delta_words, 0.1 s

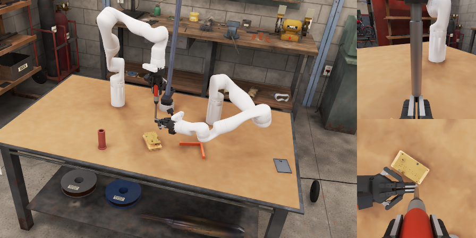R -58 812 1614, 1 100 0, -79 0 61, 34. L -39 999 1600, -76 21 61, 62 0 78, 3. Camera 1125, 4 52 85, 100 -8 0

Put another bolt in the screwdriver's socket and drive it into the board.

R up 1 tipaway 0 close 34 L right 0 close 3
